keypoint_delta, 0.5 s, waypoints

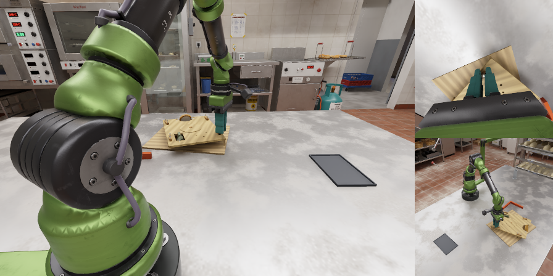R 44 256 619, 0 100 0, -41 0 -91, 11. Camera 314, -1 43 90, 100 1 0

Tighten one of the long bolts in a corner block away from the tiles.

R499500504477500501524500499
